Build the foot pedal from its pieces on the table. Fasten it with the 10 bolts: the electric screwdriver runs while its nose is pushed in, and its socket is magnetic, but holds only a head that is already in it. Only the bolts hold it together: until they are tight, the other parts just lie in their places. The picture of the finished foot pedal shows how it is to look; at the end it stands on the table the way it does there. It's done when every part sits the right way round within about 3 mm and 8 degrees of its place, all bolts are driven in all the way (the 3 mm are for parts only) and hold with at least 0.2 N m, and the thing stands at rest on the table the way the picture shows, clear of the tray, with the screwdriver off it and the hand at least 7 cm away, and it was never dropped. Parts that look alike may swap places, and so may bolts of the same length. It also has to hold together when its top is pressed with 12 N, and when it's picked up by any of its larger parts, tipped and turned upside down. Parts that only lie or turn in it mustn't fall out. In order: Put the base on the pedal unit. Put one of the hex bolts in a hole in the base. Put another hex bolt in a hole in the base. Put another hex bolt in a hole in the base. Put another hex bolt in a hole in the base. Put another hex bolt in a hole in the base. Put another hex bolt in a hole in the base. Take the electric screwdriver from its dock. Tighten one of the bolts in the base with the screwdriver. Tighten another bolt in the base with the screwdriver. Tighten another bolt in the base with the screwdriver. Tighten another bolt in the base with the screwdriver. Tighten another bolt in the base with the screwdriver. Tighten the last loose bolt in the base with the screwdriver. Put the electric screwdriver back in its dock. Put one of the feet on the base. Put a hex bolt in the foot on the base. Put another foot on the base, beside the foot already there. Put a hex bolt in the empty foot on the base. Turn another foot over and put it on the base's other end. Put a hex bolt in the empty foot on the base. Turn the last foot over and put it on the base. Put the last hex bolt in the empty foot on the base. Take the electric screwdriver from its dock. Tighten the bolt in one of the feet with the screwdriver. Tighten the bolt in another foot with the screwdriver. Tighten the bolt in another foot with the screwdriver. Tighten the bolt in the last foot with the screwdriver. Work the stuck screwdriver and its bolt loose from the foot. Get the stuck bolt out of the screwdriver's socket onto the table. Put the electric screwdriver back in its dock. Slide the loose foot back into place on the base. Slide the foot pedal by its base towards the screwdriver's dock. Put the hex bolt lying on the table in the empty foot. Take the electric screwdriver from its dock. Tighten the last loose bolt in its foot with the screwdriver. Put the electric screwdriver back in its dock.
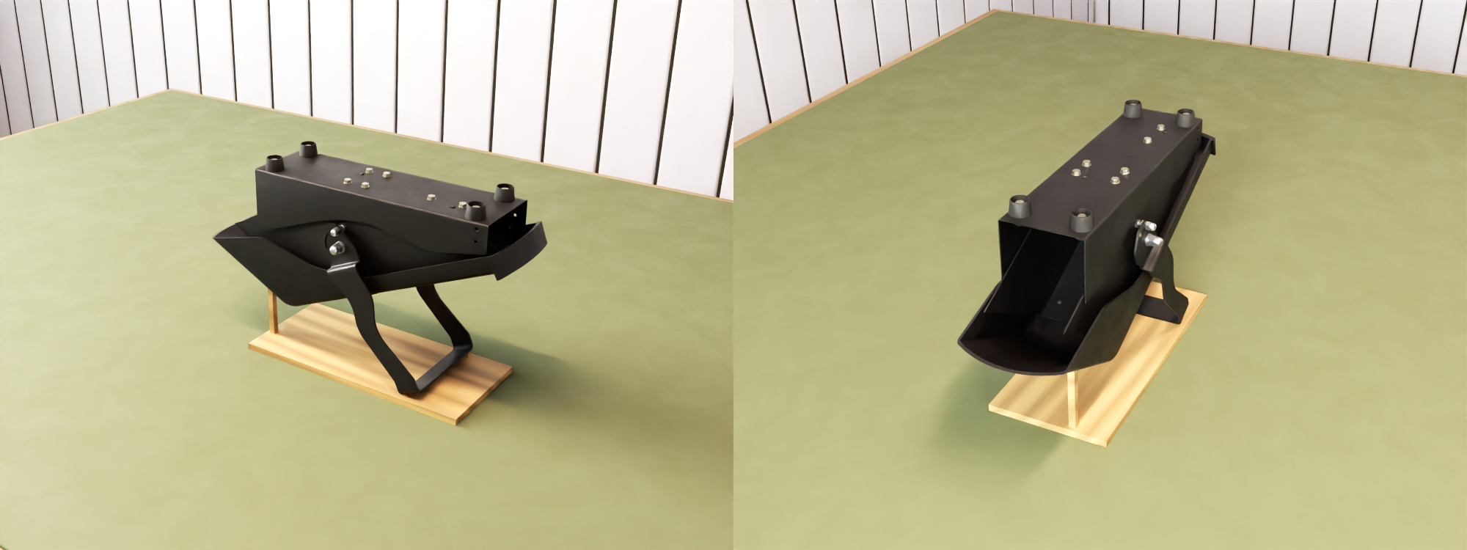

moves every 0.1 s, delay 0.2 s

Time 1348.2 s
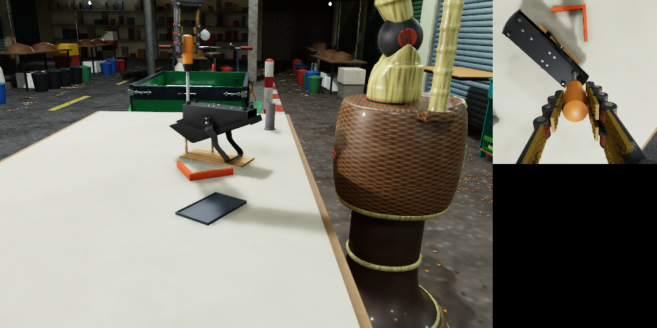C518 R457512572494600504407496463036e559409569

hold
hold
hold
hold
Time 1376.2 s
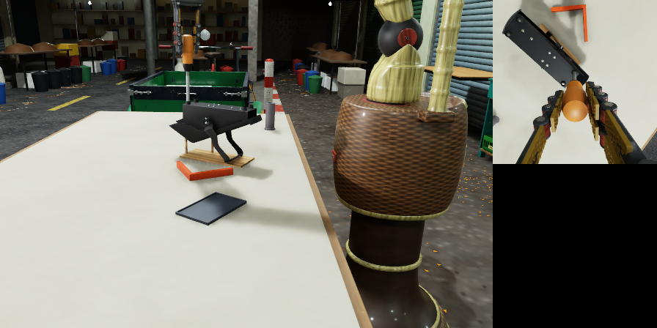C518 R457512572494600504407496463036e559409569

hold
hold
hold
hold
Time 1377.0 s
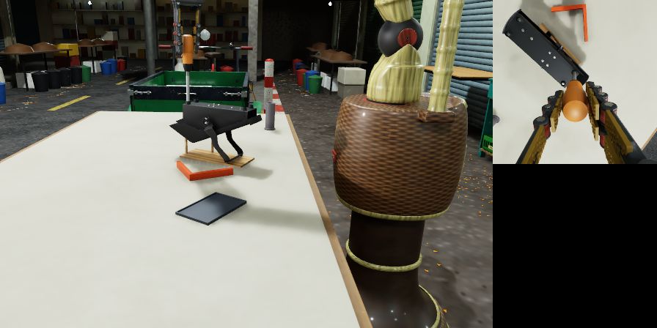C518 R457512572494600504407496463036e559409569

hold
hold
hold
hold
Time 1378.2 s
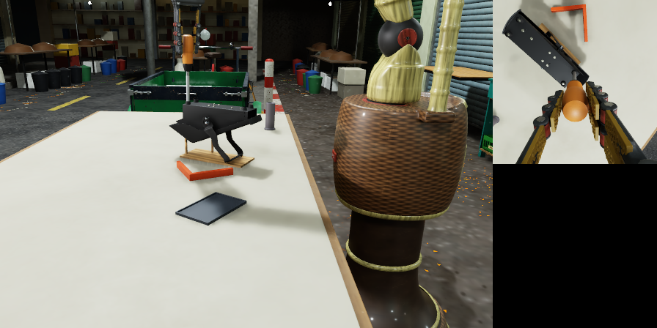C518 R457512572494600504407496463036e559409569

hold
hold
hold
hold
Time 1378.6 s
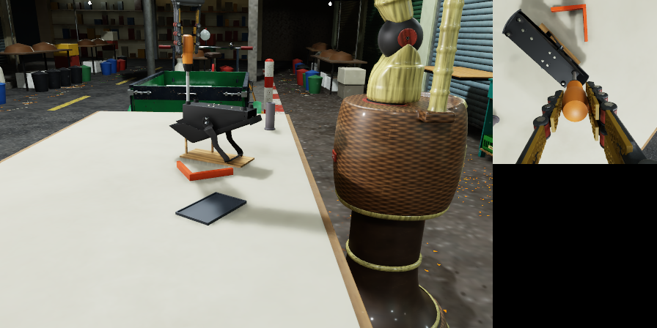C518 R457512572494600504407496463036e559409569

hold
hold
hold
hold
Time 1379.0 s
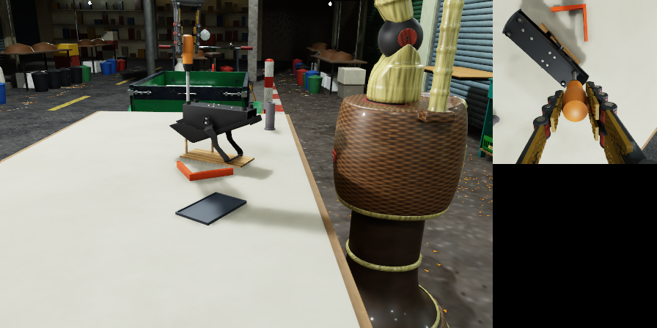C518 R457512572494600504407496463036e559409569

hold
hold
hold
hold
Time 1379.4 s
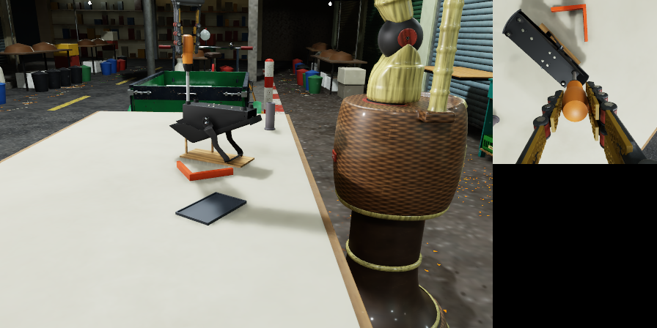C518 R457512572494600504407496463036e559409569

hold
hold
hold
hold
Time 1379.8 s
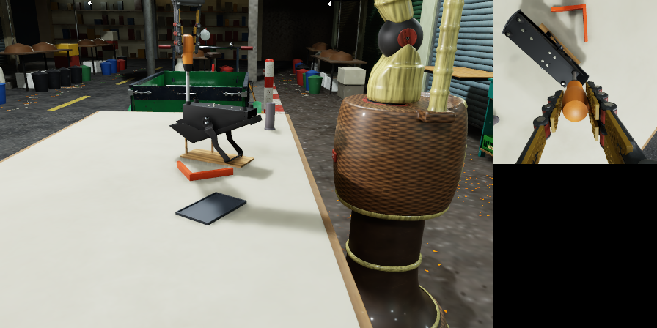C518 R457512572494600504407496463036e559409569

hold
hold
hold
hold
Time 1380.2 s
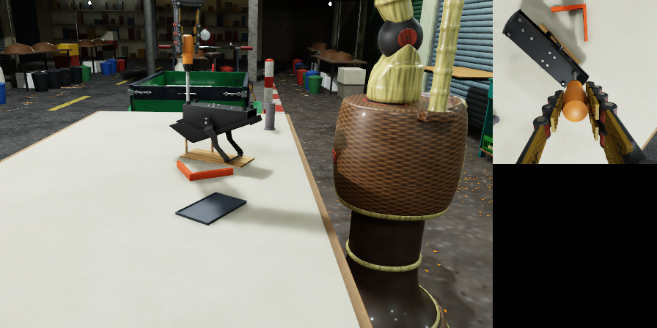C518 R457512572494600504407496463036e559409569

hold
hold
hold
hold
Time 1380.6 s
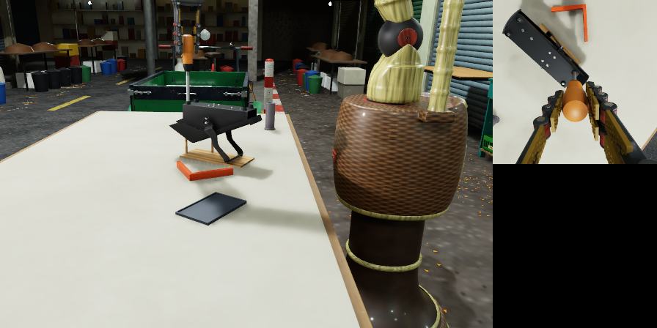C518 R457512572494600504407496463036e559409569

hold
hold
hold
hold
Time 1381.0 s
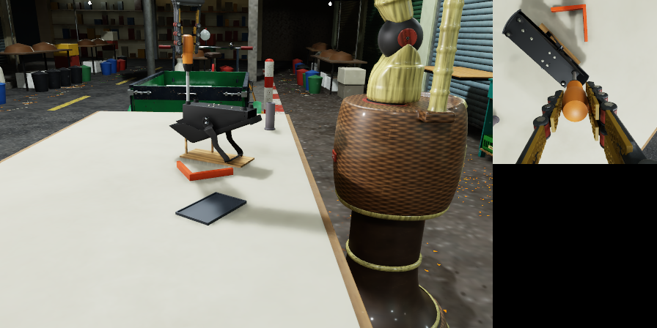C518 R457512572494600504407496463036e559409569

hold
hold
hold
hold
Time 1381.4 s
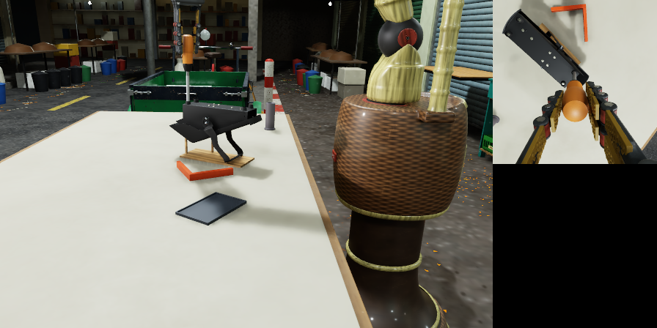C518 R457512572494600504407496463036e559409569

hold
hold
hold
hold
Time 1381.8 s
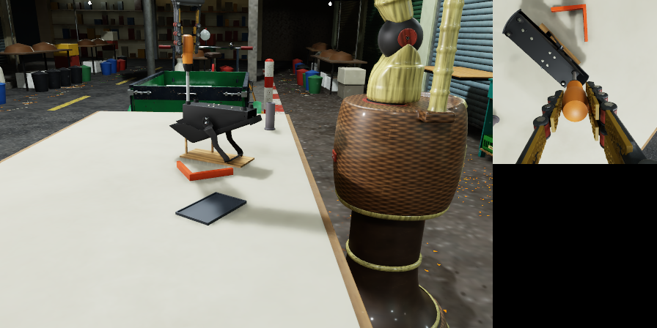C518 R457512572494600504407496463036e559409569

hold
hold
hold
hold
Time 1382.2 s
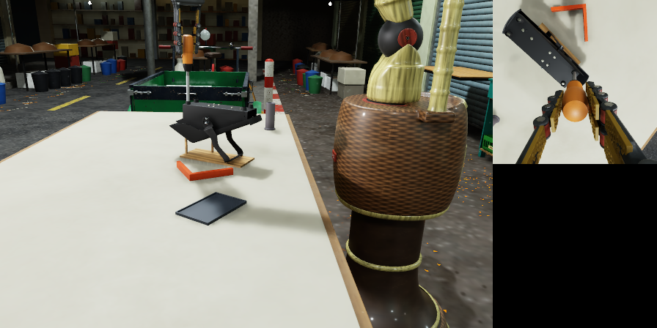C518 R457512572494600504407496463036e559409569

hold
hold
hold
hold
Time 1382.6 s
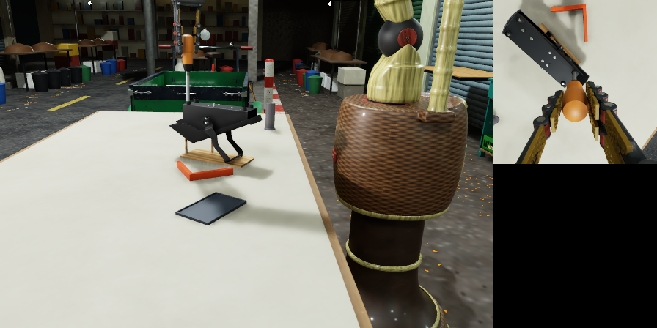C518 R457512572494600504407496463036e559409569

hold
hold
hold
hold
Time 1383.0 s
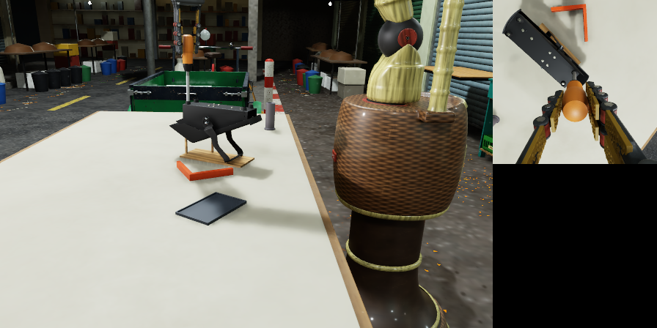C518 R457512572494600504407496463036e559409569

hold
hold
hold
hold
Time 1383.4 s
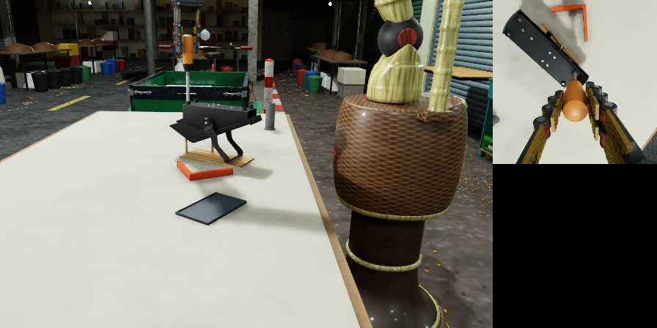C518 R457512572494600504407496463036e559409569

hold
hold
hold
hold
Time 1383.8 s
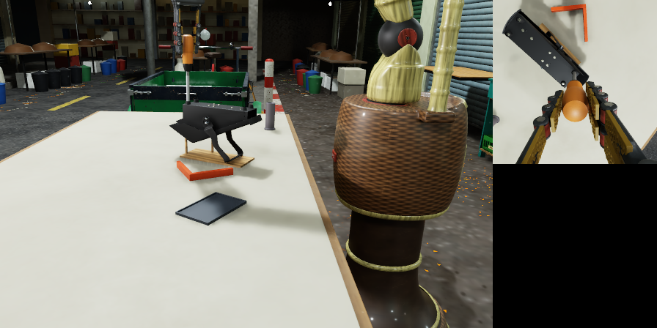C518 R457512572494600504407496463036e559409569

hold
hold
hold
hold
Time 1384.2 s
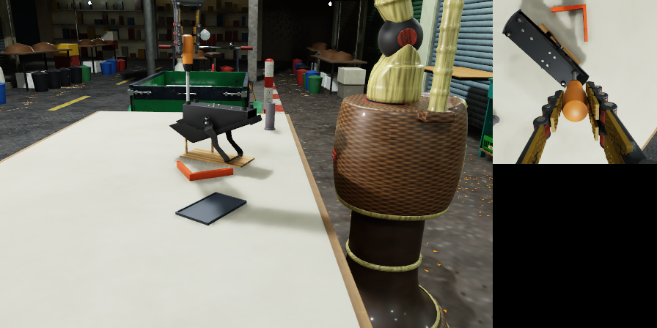C518 R457512572494600504407496463036e559409569

hold
hold
hold
hold
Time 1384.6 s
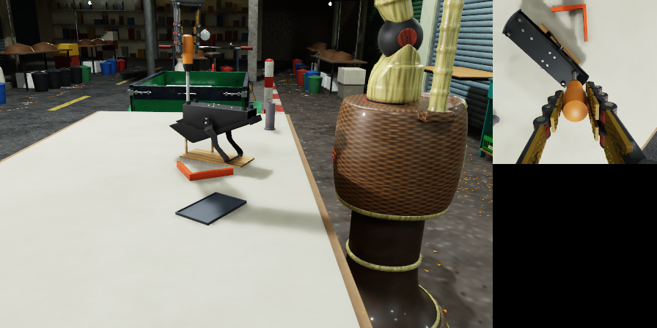C518 R457512572494600504407496463036e559409569

hold
hold
hold
hold
